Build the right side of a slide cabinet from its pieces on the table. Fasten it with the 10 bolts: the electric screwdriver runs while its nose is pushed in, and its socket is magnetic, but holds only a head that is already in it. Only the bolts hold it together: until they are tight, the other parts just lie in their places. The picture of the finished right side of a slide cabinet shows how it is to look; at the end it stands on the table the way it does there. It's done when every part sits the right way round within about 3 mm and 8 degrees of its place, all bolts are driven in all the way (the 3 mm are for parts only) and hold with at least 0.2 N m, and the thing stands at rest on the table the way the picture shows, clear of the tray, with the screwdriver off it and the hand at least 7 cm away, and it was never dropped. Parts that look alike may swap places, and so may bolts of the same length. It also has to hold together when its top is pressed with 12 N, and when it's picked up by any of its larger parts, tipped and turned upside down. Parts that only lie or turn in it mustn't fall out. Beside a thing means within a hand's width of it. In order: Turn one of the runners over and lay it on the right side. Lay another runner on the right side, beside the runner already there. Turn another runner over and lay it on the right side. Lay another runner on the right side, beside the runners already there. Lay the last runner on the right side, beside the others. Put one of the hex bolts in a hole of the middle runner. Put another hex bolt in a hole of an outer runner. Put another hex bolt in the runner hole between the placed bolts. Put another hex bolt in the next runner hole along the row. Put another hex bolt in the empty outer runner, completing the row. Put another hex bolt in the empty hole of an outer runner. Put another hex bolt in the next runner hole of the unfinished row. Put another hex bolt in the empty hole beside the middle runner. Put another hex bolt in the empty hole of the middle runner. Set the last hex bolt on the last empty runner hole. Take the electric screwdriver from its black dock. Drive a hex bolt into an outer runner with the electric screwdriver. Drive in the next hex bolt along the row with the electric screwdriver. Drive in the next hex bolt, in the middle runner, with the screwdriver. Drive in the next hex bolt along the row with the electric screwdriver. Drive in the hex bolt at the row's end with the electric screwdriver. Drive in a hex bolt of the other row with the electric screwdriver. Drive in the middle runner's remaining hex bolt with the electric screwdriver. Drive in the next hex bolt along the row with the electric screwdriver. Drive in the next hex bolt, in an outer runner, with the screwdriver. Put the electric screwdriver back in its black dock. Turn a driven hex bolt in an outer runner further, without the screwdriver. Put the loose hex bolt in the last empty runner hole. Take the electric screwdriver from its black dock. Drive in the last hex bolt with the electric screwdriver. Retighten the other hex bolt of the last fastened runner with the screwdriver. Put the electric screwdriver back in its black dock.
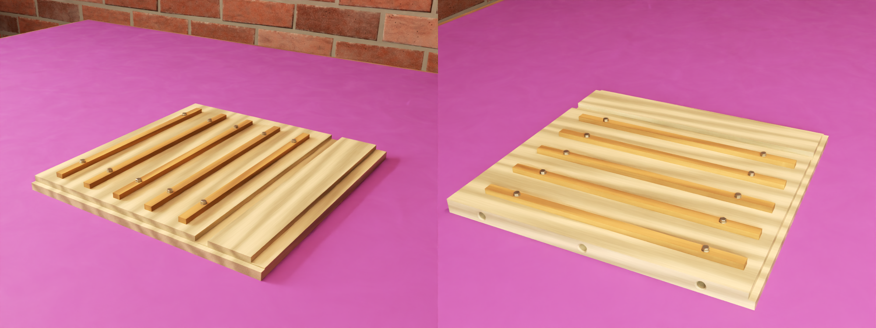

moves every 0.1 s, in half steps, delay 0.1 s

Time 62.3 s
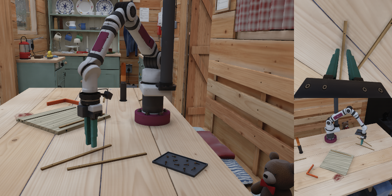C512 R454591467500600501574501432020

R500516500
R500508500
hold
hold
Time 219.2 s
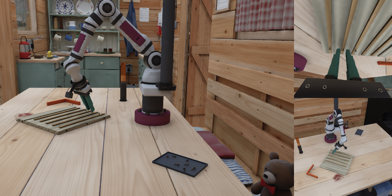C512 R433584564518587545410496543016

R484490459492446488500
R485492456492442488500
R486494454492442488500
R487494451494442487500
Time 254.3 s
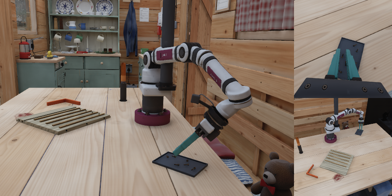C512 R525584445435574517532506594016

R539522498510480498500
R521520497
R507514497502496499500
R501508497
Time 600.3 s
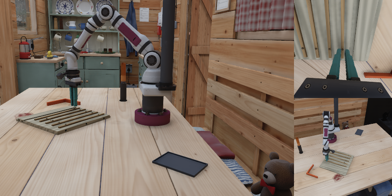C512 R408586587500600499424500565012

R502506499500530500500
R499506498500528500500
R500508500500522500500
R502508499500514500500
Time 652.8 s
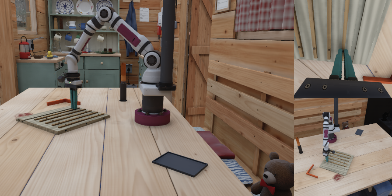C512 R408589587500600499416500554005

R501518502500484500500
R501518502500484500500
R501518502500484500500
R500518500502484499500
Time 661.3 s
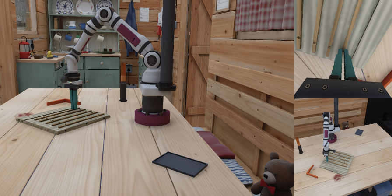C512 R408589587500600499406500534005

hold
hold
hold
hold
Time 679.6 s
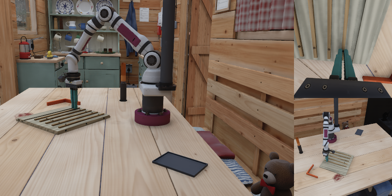C512 R408589587499600499416500555005

hold
hold
hold
hold
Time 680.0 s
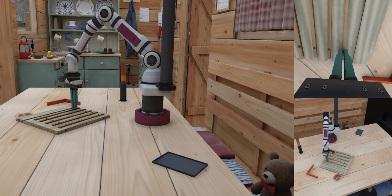C512 R408589587499600499416500555005

hold
hold
R500500500500494500500
R499500498500484500500
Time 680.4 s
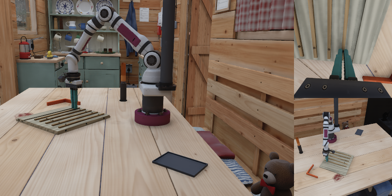C512 R408589587499600499416500554005

R499500498500476500500
R500500500500472500500
R500500500500470500500
R500500500500470500500
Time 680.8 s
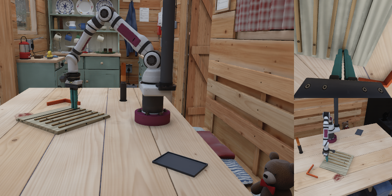C512 R408589587499600499408500539005

R500500500500470500500
R500500500499470498500
R500500500499472498500
R499500498500472500500
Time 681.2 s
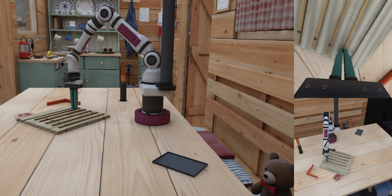C512 R408589587500600499402501519005

R499502498500472500500
R499502498500470500500
R499502498500470500500
R499500498500472500500
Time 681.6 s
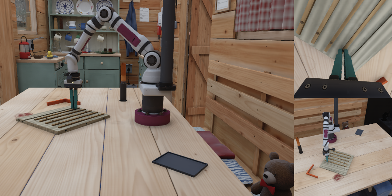C512 R408589587500600499400500501005

R499500498500472500500
R499500498500472500500
R498500501500472500500
R498500501500472500500
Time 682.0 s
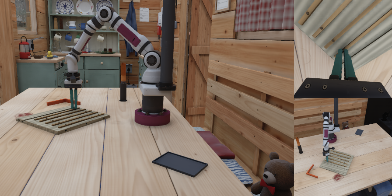C512 R408589587501600499402500480005

R498500501498472501500
R498500501498472501500
R498500501500472500500
R500500500500470500500
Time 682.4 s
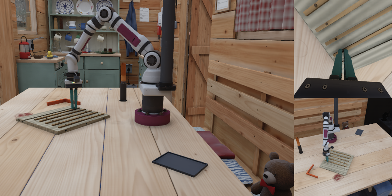C512 R408589587501600499408500460005

R500500500500470500500
R500500500500472500500
R500500500500472500500
R500500500500470500500
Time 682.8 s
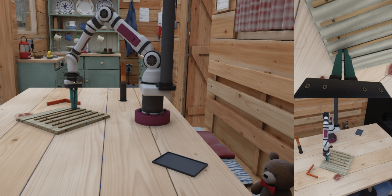C512 R408589587501600499418500442005

R500500500500470500500
R500500500500470500500
R500500500500472500500
R500500500500472500500
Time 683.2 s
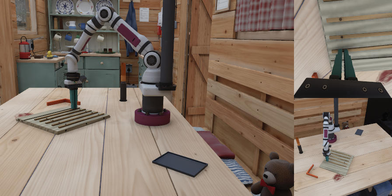C512 R408589588501600499433500426005

R500500500500472500500
R500500500500470500500
R500500500500470500500
R502500499500472500500
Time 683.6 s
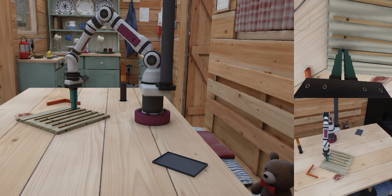C512 R408589588501600499452500412005

R502500499500472500500
R502500499500472500500
R500500500500472500500
R500502500500472500500
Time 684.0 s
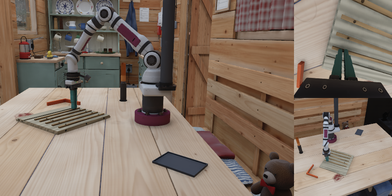C512 R408589588501600499471499404005

R500502500500472500500
R500500500502472499500
R501500502502472499500
R501500502500470500500
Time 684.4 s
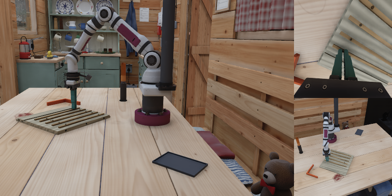C512 R408589588501600500489500401005

R501500502500470500500
R501500502500472500500
R500500500500472500500
R500500500500470500500
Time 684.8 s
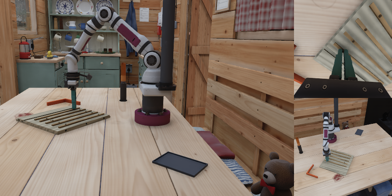C512 R408589588501600500510499400005

R500500500500470500500
R500500500500472500500
R500502500500476500500
hold
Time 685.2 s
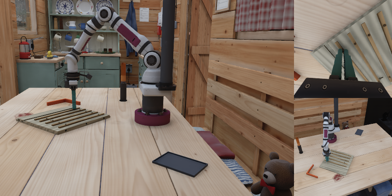C512 R408589588501600500532499405005

hold
hold
hold
R500502500500500500514
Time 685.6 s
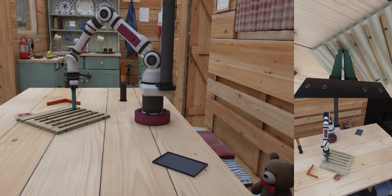C512 R408589588501600500536499407005

R500502500500500500508
hold
hold
hold
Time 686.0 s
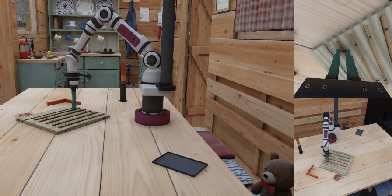C512 R408589588501600500536499407013

R500498500500510500500
R500498500500522500500
R500500500500536500500
R498500501500548500500
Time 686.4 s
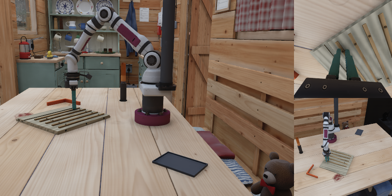C512 R408589588501600500529499404013

R498500501500554500500
R501500502500556500500
R501500502500556500500
R500500500500556500500
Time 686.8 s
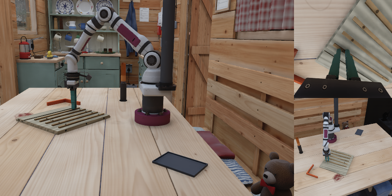C512 R408589588501600500487500401013

R499500498500556500500
R501500497500556500500
R502498499500556500500
R502498499500556500500
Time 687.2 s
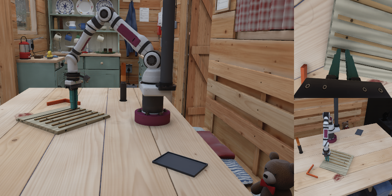C512 R408589588501600499453500412013

R500500500500556500500
R500500500500554500500
R500500500500556500500
R500500500500556500500
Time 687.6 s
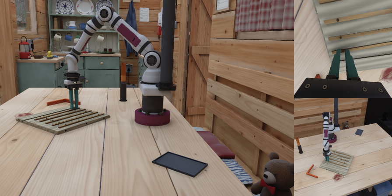C512 R409589587501600499422500437013

R500500500500556500500
R500500500500556500500
R500500500500556500500
R500500500500556500500
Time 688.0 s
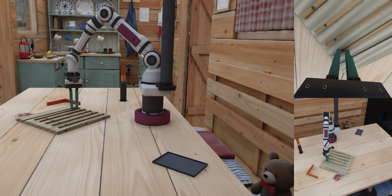C512 R408589587501600499404500473013

R500498500500556500500
R500498500500556500500
R500500500500556500500
R500500500500554500500
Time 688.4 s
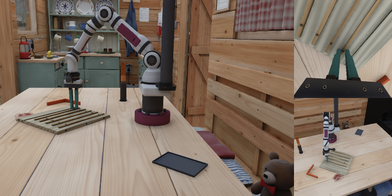C512 R408589587501600499401501514013

R500500500500546500500
R500500500501536502500
R500500500501520502500
hold
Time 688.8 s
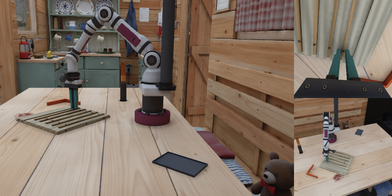C512 R408589587500600499411500546013

hold
hold
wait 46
R500500500500502500496
R500500500500508500500
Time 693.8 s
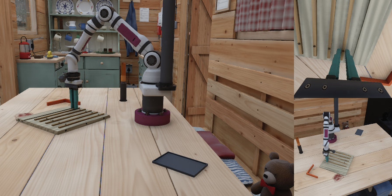C512 R408589587500600500413500549013

R500500500500512500500
hold
hold
R500500500500500500492
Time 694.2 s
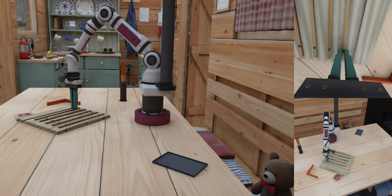C512 R408589587500600500415500553008

hold
hold
R500500500500490500500
R500500500500474500500
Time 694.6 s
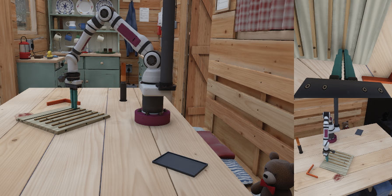C512 R408589587500600500415500553005

R500500500500464500500
R500500500500462500500
R500500500499472498500
hold
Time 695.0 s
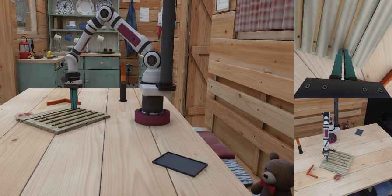C512 R408589587500600500405500531005

hold
hold
hold
R500500500498500501514
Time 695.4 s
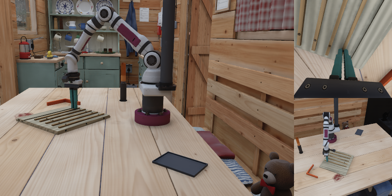C512 R408589587500600499404501529005

R500500500498500501506
hold
hold
hold
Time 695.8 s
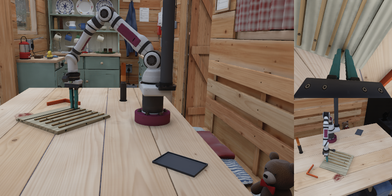C512 R408589587500600499404500529011

hold
R500500500500502500500
R500500500500512500500
R500500500500522500500
R500500500500524500500
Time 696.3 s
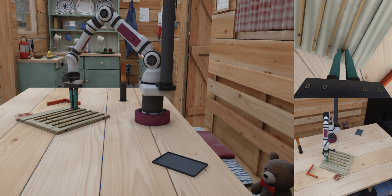C512 R408589587500600499405500532011

R500500500500522500500
R500500500500520500500
R500500500500516500500
hold
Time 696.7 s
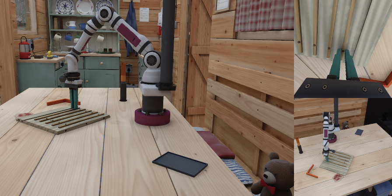C512 R408589587500600499412501547011

hold
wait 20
R500500500500500500503
R500500500500504500500
R500500500500508500500
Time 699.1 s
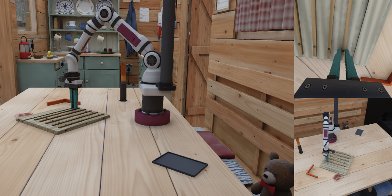C512 R408589587500600499413501550014

R500500500500508500496
hold
hold
R500500500500500500490
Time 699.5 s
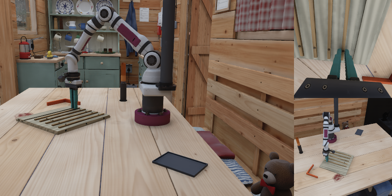C512 R408589587500600499416501554010

hold
hold
hold
R500502500500496500500
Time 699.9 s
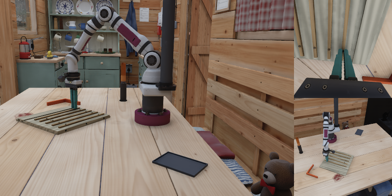C512 R408589587500600499416501554005

hold
R498502501500496500500
R498502501500494500500
hold
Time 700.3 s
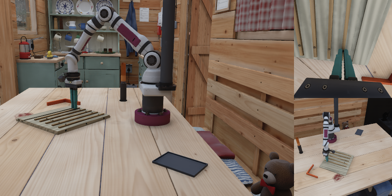C512 R408589587500600499415501552005

R498500501501494502500
R498500501501494502500
R498500501501494502500
R498500501500496500500
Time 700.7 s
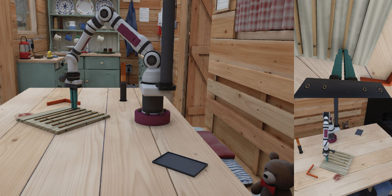C512 R408589587500600499413500549005

R498500501500496500500
R498500501500494500500
R498500501501494502500
R498500501501494502500
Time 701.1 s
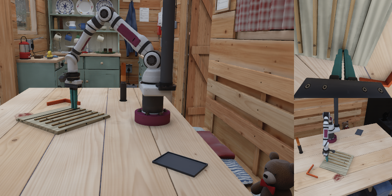C512 R408589587500600499411501546005

R498500501500494500500
R498500501500494500500
hold
R498500501501494502500
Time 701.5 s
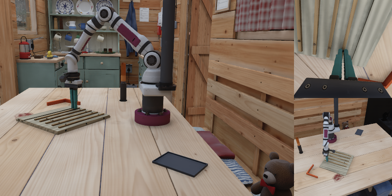C512 R408589587500600499409501542005

hold
R500500500500494500500
R500500500500494500500
R500500500500494500500
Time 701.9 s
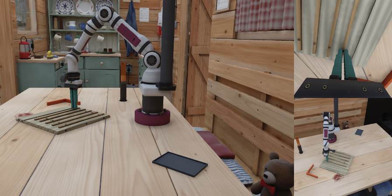C512 R408589587500600499408500539005

R500500500500494500500
hold
R500500500500496500500
R500500500500494500500
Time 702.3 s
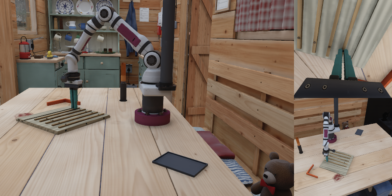C512 R408589587500600499407500536005

R500502500500494500500
R500500500500494500500
hold
R500500500500496500500
